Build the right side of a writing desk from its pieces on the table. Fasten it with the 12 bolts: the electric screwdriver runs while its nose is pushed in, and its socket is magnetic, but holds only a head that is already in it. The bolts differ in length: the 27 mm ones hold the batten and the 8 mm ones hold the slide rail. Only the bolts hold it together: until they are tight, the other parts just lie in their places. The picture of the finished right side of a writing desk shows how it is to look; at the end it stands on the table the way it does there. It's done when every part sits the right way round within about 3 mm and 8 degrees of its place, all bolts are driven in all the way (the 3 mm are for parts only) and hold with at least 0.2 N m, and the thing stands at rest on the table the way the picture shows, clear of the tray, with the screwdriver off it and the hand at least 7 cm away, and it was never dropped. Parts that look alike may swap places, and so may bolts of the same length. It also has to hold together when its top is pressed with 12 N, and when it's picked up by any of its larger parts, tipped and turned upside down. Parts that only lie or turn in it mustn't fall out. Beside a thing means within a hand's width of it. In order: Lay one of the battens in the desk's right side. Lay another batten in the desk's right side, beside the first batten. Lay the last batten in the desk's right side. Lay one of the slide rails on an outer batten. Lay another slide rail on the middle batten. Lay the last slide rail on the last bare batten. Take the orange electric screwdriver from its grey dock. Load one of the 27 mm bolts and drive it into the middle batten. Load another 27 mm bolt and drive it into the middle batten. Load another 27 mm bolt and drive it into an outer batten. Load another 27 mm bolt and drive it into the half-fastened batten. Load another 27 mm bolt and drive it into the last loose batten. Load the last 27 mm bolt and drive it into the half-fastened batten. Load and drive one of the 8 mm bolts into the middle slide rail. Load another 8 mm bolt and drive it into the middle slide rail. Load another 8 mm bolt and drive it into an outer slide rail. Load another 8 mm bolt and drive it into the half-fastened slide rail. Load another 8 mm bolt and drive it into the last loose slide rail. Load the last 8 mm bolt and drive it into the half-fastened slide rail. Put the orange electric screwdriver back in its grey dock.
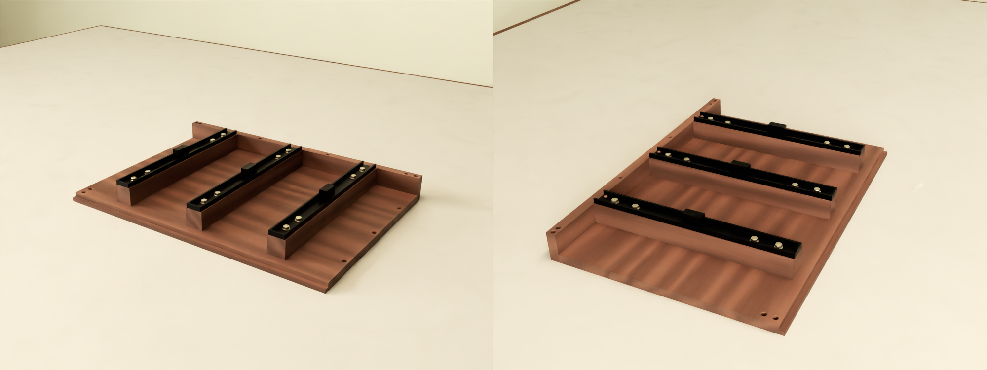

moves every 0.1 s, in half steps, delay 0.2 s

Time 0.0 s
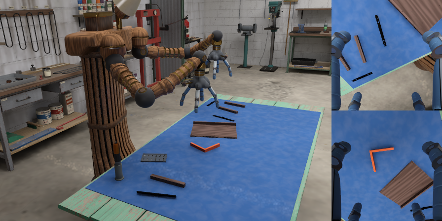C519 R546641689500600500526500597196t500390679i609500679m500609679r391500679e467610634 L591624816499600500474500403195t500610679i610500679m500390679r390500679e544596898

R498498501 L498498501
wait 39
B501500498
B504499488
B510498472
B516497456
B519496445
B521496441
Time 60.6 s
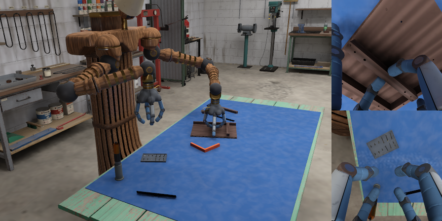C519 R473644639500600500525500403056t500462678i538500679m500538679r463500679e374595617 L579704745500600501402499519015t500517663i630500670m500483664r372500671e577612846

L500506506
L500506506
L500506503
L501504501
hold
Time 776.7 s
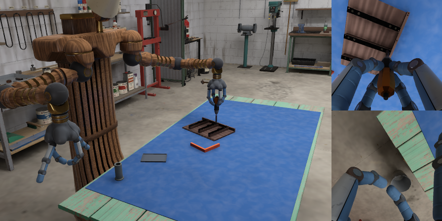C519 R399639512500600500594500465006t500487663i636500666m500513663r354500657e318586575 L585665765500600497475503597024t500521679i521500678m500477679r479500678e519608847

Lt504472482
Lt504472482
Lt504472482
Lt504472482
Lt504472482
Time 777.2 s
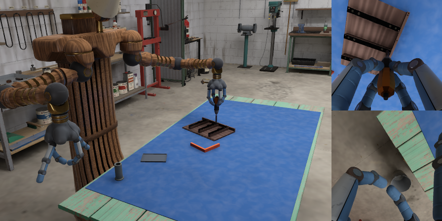C519 R399639512500600500594500465006t500487663i636500666m500513663r354500657e318586575 L585665765500600497475503597024t500521679i521500678m500476679r479500678e519608847

L499500501t504472482i470501482
L499502501t504472482
L499504501t504472482
Lt504472482
Lt504472482
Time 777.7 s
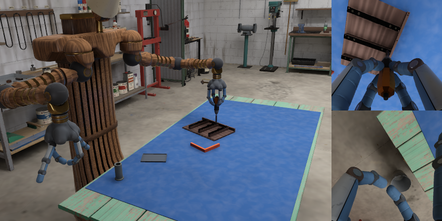C519 R399639512500600500594500465006t500487663i636500666m500513663r354500657e318586575 L585665765500600497475503597024t500521679i521500678m500476679r479500678e519608847

Lt504472482m500538474
Lt504472482
Lt504472482e499516493
L500506503t504472482
Lt504472482
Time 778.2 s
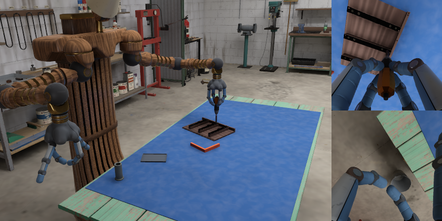C519 R399639512500600500594500465006t500487663i636500666m500513663r354500657e318587575 L585665765500600497475503597024t500521679i521500678m499476679r479500678e519608847

Lt504472482
L497504503t504472482
Lt504472482r527499483
L499506501t504472482
Lt504472482i471502482
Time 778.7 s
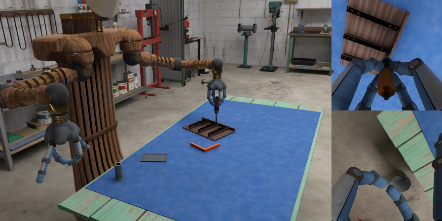C519 R399639512500600500594500465006t500487663i636500666m500513663r354500657e318586575 L585666765501600497475503597024t500521679i521500678m499477679r479500678e519610847

L500506503t504472482
L498504504t503472482m501538474
L497506503t503472482
Lt503472482
L500506503t503472482
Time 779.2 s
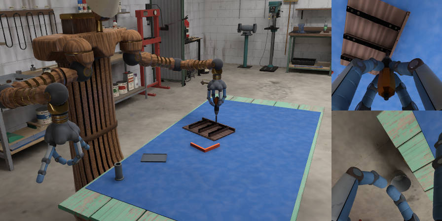C519 R399639512500600500594500465006t500487663i636500666m500513663r354500657e318586575 L585666765501600497475503597024t500521679i521500678m499476679r479500679e519611846

Lt503472482i472506482m506538474r529495482
L498506504t503472482i474510483m511538474r530491481
L498508504t503472482i475511483m513538474r531490481
Lt503472482i475506485r529494482
Lt503472482m503538474r528497483
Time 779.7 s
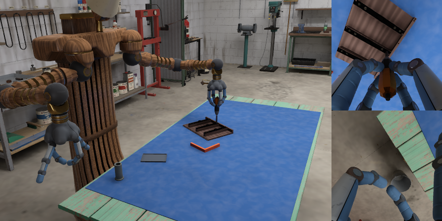C519 R399639512500600500594500465006t500487663i636500666m500513663r354500657e318586575 L585667765501600497474503597024t500521679i519498678m496477679r477501679e519611846

Lt503472482i473502484m500538474r526499484
L500508503t503472482i472501484m498538474r526500484
Lt503472482i472500483
L498508504501500499500t503472482i471500483
Lt503472482i470500482r526500484
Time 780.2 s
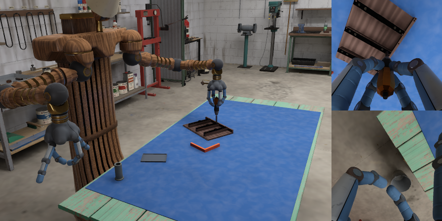C519 R399639512500600500594500465006t500487663i636500666m500513663r354500657e318586575 L585667765500600497475503597024t500521679i522502678m503477679r480498678e519611846

Lt503472482i471500483
L500508503t503472482m498538474r526501484
Lt503472482
Lt503472482i470500482
Lt503472482i470500481
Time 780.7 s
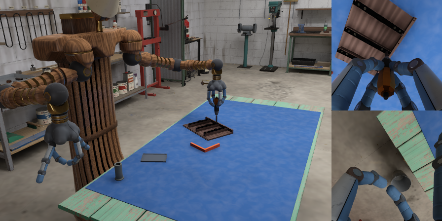C519 R399639512500600500594500465006t500487663i636500666m500513663r354500657e318586575 L585667765501600497475503597024t500521679i522501678m501477679r480499678e519611846

Lt503472482
Lt504472482i471500482
Lt504472482i471500483
Lt504472482
Lt504472482
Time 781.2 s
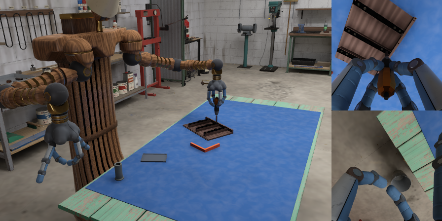C519 R399639512500600500594500465006t500487663i636500666m500513663r354500657e318586575 L585667765501600497475503597024t500521679i522501678m501477679r479499678e519611846

Lt504472482i471500482
Lt504472482
Lt504472482r527501483
Lt504472482
Lt504472481m498538474
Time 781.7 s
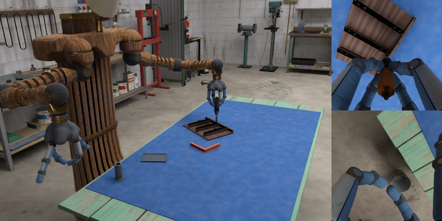C519 R399639512500600500594500465006t500487663i636500666m500513663r354500657e318586575 L585667765501600497475503597024t500521679i522501678m501477679r479499678e519611846

Lt504472482
Lt504472482i470499482
Lt504472482
Lt504472482i470500482
Lt504472482m500538474
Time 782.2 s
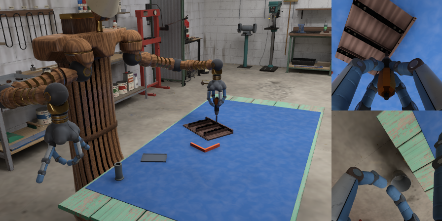C519 R399639512500600500594500465006t500487663i636500666m500513663r354500657e318586575 L585667765501600497475503597024t500521679i521500678m500477679r479500678e519611846

Lt504472482
Lt504472482
Lt504472482
Lt504472482
Lt504472482
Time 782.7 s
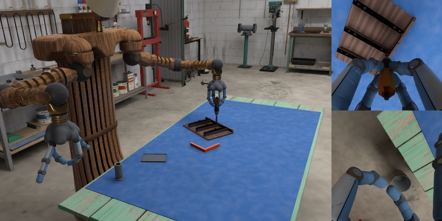C519 R399639512500600500594500465006t500487663i636500666m500513663r354500657e318586575 L585667765501600497475503597024t500521679i521500678m499477679r479500678e519611846

Lt504472482
Lt504472482
Lt504472482
Lt504472482
Lt504472482
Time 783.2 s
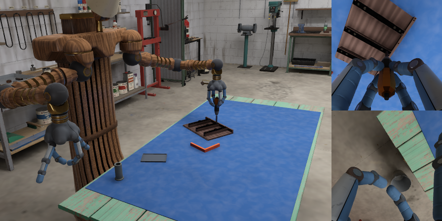C519 R399639512500600500594500465006t500487663i636500666m500513663r354500657e318586575 L585667765501600497475503597024t500521679i521500678m499477679r479500678e519611846

Lt504472482
Lt504472482
Lt504472482r527500484
Lt504472482
Lt504472482
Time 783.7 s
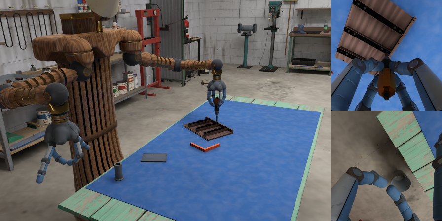C519 R399639512500600500594500465006t500487663i636500666m500513663r354500657e318586575 L585667765501600497475503597024t500521679i521500678m499477679r479500678e519611846

Lt504472482i471501482r527500483
Lt504472482
Lt504472482
Lt504472482
Lt504472482m501538474
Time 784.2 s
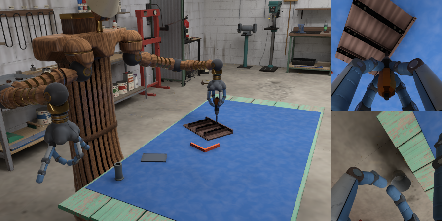C519 R399639512500600500594500465006t500487663i636500666m500513663r354500657e318586575 L585667765501600497475503597024t500521679i521500678m499477679r479500678e519611846

Lt504472482
Lt503472482
Lt503472482
Lt503472482
Lt503472482
